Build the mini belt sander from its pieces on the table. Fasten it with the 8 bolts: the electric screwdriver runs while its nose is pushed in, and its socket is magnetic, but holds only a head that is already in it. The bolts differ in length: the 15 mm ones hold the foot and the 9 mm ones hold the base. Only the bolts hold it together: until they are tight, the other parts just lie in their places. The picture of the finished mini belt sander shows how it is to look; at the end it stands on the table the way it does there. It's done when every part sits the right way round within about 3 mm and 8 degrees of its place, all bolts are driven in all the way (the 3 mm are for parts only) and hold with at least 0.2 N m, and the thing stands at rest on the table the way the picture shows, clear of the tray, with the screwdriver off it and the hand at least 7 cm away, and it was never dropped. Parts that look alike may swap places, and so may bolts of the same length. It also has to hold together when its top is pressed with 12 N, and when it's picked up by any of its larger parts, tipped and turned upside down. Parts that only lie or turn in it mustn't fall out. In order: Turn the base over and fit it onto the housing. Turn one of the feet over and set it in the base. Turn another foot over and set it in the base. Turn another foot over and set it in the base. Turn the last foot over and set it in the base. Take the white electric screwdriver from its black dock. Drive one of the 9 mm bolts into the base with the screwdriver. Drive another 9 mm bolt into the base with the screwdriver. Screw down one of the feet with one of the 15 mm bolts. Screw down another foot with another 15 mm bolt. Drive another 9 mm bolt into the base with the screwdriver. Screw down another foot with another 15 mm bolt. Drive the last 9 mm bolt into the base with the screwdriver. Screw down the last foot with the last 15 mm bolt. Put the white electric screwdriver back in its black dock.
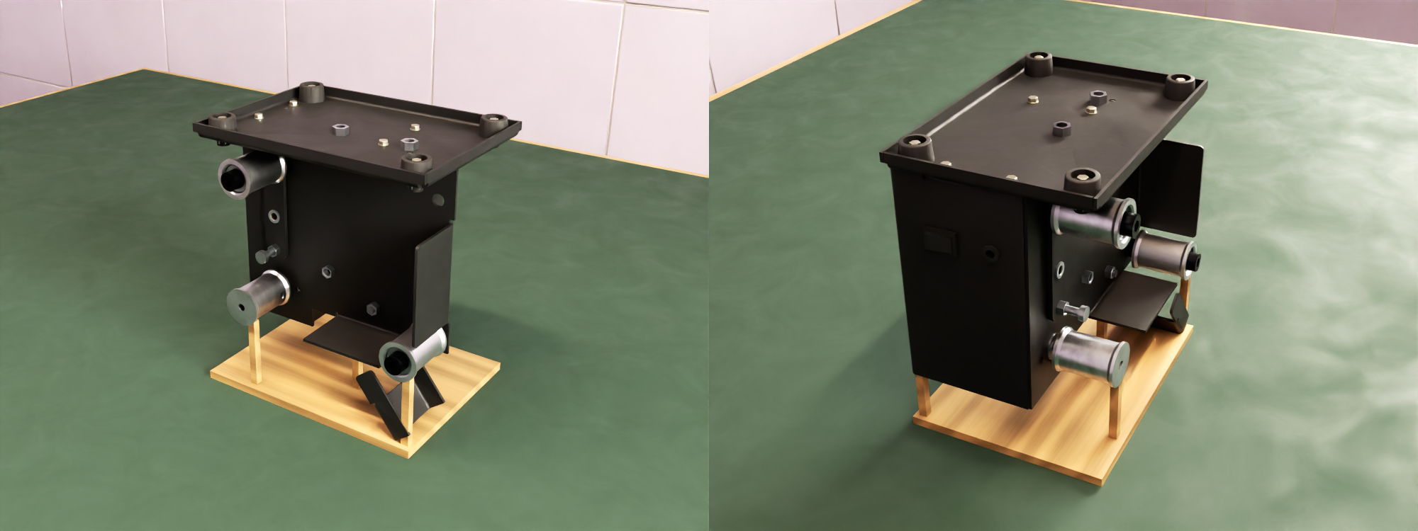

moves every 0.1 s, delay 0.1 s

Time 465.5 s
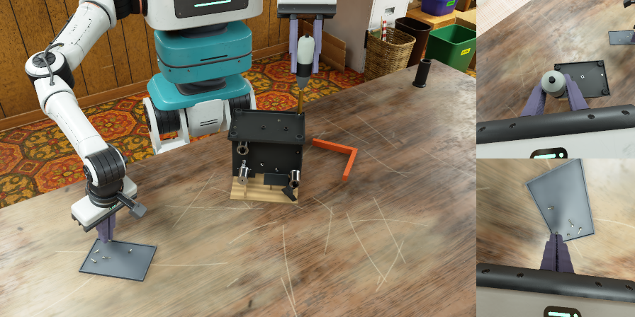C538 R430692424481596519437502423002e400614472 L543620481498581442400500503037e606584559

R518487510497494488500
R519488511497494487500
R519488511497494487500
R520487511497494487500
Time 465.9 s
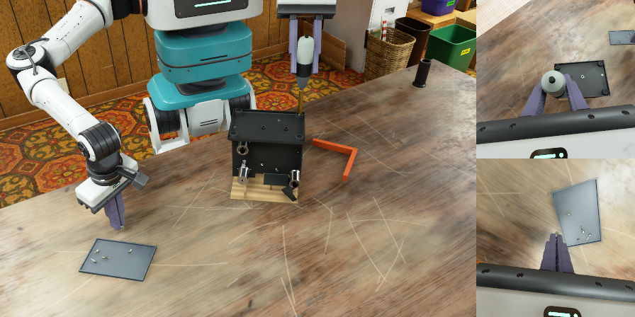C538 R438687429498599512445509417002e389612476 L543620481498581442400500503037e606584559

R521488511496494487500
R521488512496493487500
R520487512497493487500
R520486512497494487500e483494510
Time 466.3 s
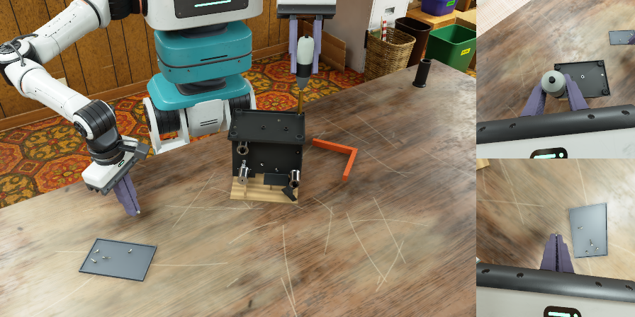C538 R447681434516598507456513411002e381612480 L543620481498581442400500503037e606584559

R520486511496494487500
R520485511496493487500
R520485511497493487500
R519486512497494487500 L500505499
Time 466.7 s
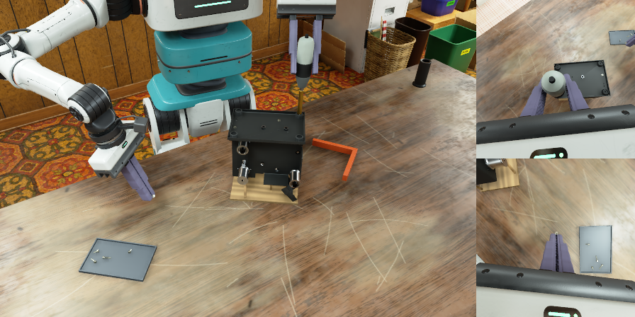C538 R454675439532595503467515407002e376610484 L543620481498581442400500503037e606584559

R520486512496494486500
R520485512496493487500
R521484512496493487500 L500504500
R521485512497494487500
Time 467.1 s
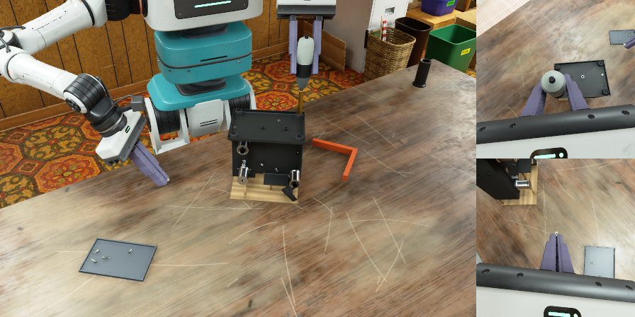C538 R464667445552585502481514403002e370610489 L543621481498581442400500503037e606584559

R520485511496494487500 L500504500
R520486511496493487500
R519485512496493487500
R518485514496493487500
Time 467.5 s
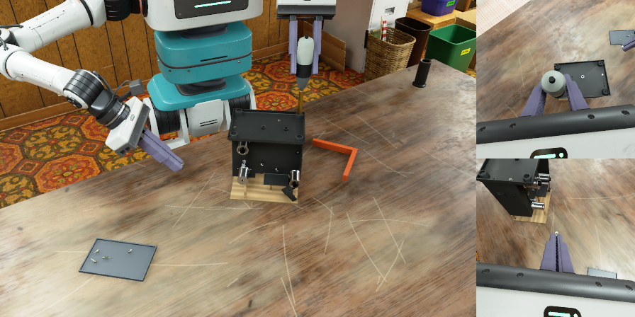C538 R473661451568573504493511401002e367610492 L543621481498581442400500503037e606584559

R518484514496494487500
R519483513497494487500
R519483512497493487500
R518484511496494488500
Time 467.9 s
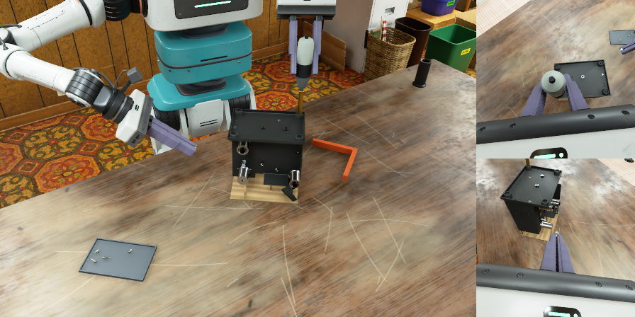C538 R481653457580559507505505400002e365611494 L543621481498581442400500503037e606584559

R515485509497495490500 L500505500
R511487507498496492500
R508489506499497494500
R505492504
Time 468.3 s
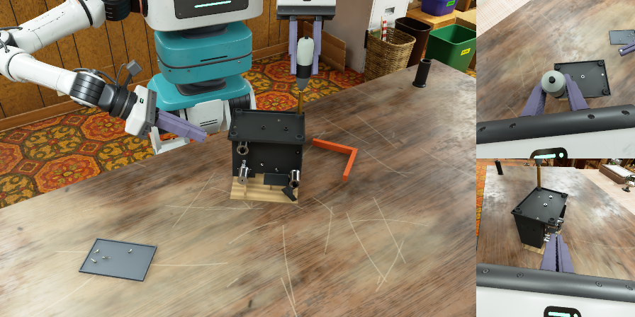C538 R486647460587549510511501401002e365613495 L543621481498581442400500503037e606584559

R502495501
R500498500499500500500
hold
hold
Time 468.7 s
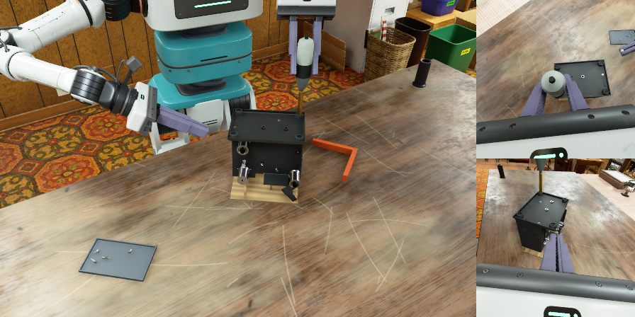C538 R487646461587548510512500401002e365612495 L543621481498581442400500503037e606584559

hold
hold
L500505500
hold
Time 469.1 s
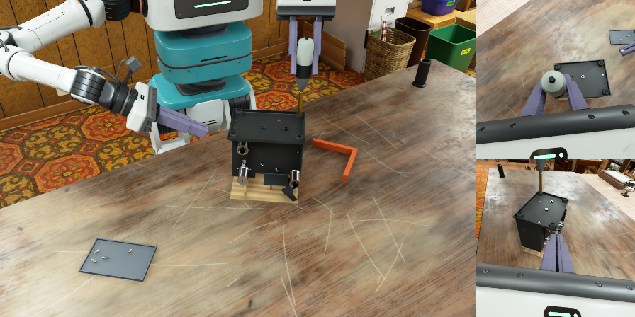C538 R487646461587548510512500401002e365612495 L543621481498581442400500503037e606584559

hold
hold
hold
hold
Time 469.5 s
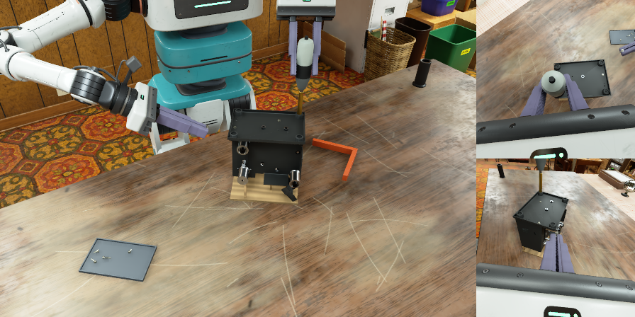C538 R487646461587548510511500401002e365612495 L543621481498581442400500503037e606585559

hold
hold
hold
hold
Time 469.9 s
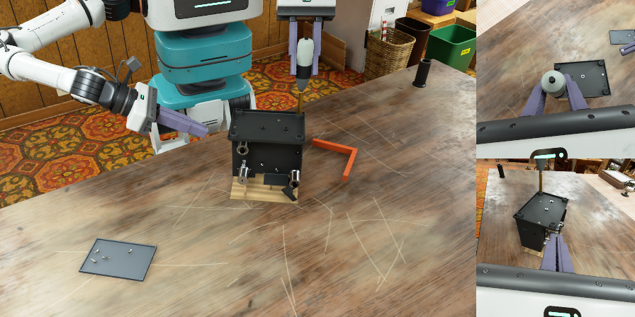C538 R487646461587548510512500401002e365612495 L543621481498581442400500503037e606585559

hold
hold
hold
hold
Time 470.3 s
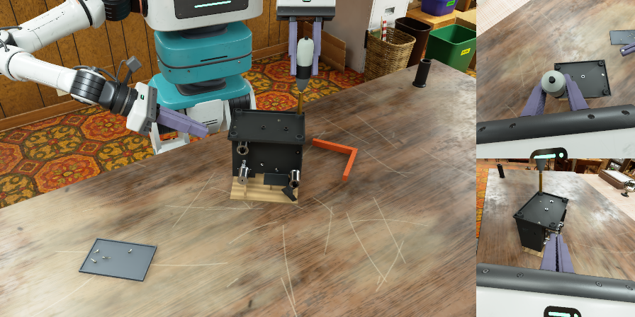C538 R487646460587548510512500401002e365612495 L543621481499581442400500503037e606585559

hold
L500502500
L500499500
L500495500
L500492500
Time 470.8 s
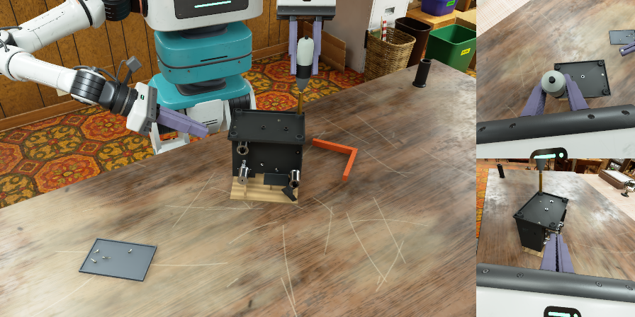C538 R487646460587548510512500401002e365612495 L543621481498581442400500503037e606584559

L500487501e499491500
L500484501
L500490500
hold
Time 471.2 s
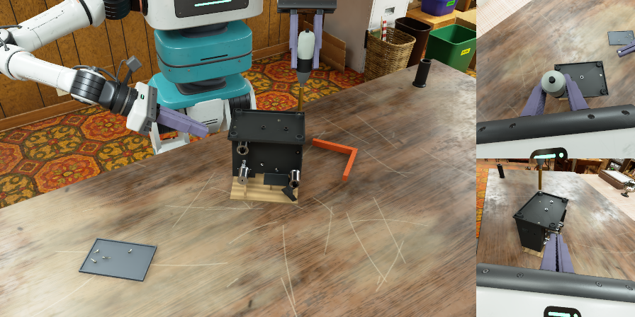C538 R487646460587548510512500401002e365612495 L543617481498582443400500504037e606582559

hold
hold
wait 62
L499498500
L499497500
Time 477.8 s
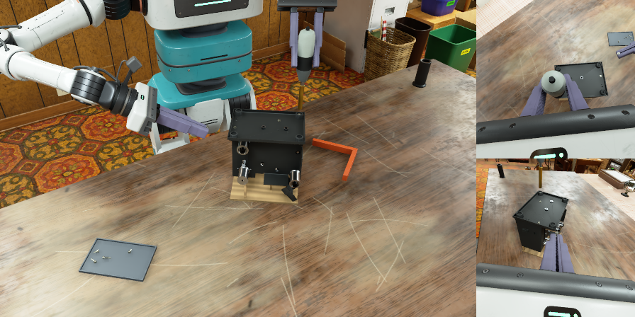C538 R487646460587548510512500401002e365612495 L543616481498582442400500503037e606581559

L495495498
L488493496500501500500
R500500500 L478491492500503500500
L469491487500504500500
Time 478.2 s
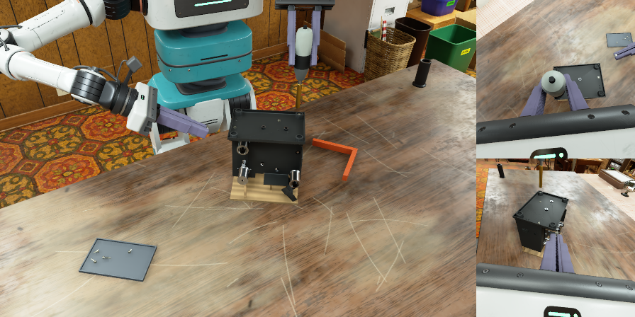C538 R487646460587549510511500401002e365612495 L540614480498582442400500504037e604580556

L462491483500505500500
L456492481499506500500e473487468
L453493481499507500500
L454494481499506500500
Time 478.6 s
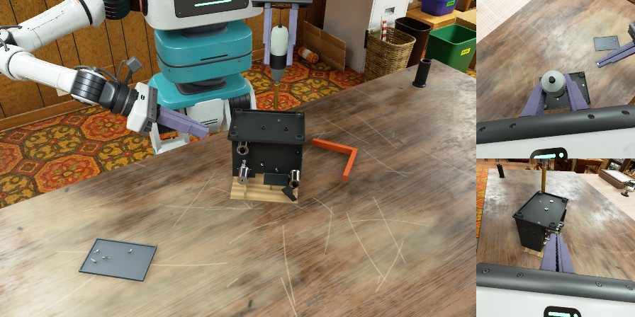C538 R487646460587549510511500401002e365612495 L521611472493582443401500513037e591574539

L454494480499506500500
L453494480499507500500
L455494481500506501500e466493478
L459496482500505501500
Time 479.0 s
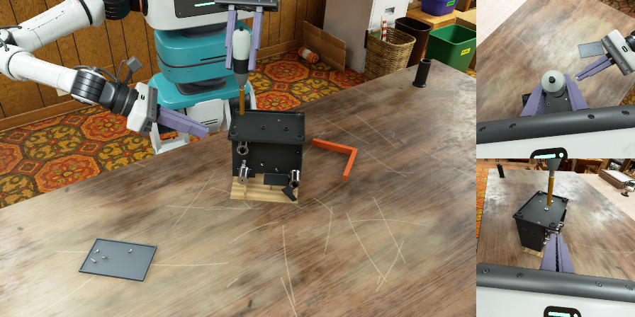C538 R487646460587549510511500401002e365612495 L501609463488582444403501522037e575571527

L466498485499505500500
L475500489499504500500
L485501493
L493502497499501501500
